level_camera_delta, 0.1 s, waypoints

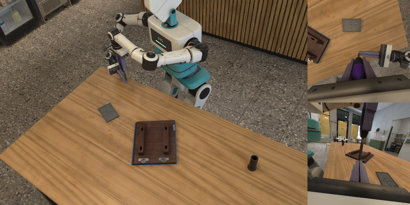R -327 1342 1446, 47 14 -87, -88 0 -48, 2. L -323 1214 1435, 1 100 1, -64 0 77, 31. Base. Camera 1479, -8 74 67, 99 10 0

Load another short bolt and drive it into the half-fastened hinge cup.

R501499500500500500515 L499500500500499501492 B500500500
